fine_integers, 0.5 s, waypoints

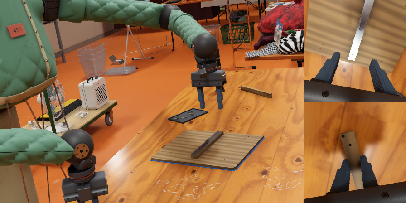R 555 -401 28, 0 1 -100, 87 49 0, 20. L 734 171 139, 0 -5 -100, -99 12 -1, 56. Camera 1190 -1274 635, -41 87 -29, 91 38 -15
55512,-40076,2790,-15789,-27132,-113,2007,73404,17081,13903,20648,-23285,576,5584

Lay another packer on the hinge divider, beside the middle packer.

56614,-37972,12852,-19444,-21685,-3312,0,70416,13862,15382,22394,-16350,3576,5584
